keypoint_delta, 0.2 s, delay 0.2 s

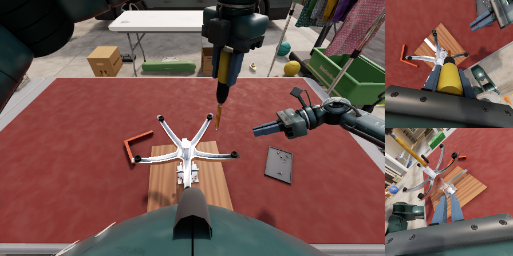R 208 398 355, -90 43 2, 20 38 90, 10. L 71 194 339, -1 100 -1, 65 0 -76, 34. Base. Head 0 47. Camera 600, 0 73 68, 100 0 0

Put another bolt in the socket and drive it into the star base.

R554492504536563510566579494 L473499483484501535517501465 B500500500
